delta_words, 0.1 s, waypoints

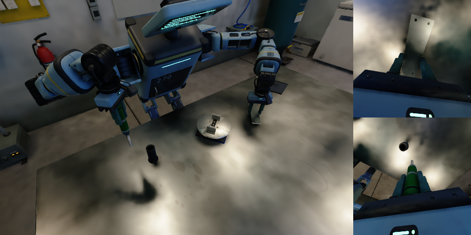R -215 393 435, 0 100 0, -21 0 -98, 29. L 408 650 729, 0 100 0, -98 0 18, 43. Base. Camera 674, -4 68 73, 100 5 0

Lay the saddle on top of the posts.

R up 1 away 1 tipaway 0 close 29 L left 1 up 12 near 1 tipaway 0 close 10 B500500500
